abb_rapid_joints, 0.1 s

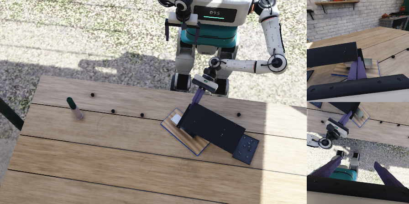R joints -20 143 59 127 -36 79 -112, 268 -143 356, 0 0 -100, 0 -100 0, 128. L joints 74 19 -111 112 -6 -72 -77, 523 -49 130, 85 -36 -39, -38 -93 4, 1. Torso joints 355. Base. Camera 1278 -70 1661, -44 -11 -89, -16 99 -4
T_ROB_R: MoveAbsJ [-19.8,142.6,59.3,126.7,-36.5,79.0,-111.9], vmax, fine, tool0;
T_ROB_R: g_MoveTo 128.0;
T_ROB_L: MoveAbsJ [73.5,19.4,-110.7,112.4,-6.3,-71.5,-76.6], vmax, fine, tool0;
T_ROB_L: g_MoveTo 0.7;
Set_torso [354.6];
Set_base [0.0,0.0,0.0];

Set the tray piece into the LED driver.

T_ROB_R: MoveAbsJ [-19.8,142.6,59.3,126.9,-36.5,78.8,-111.8], vmax, fine, tool0;
T_ROB_L: MoveAbsJ [74.1,15.0,-111.7,111.9,-7.4,-70.8,-77.9], vmax, fine, tool0;
T_ROB_L: g_MoveTo 0.0;
Set_torso [355.4];
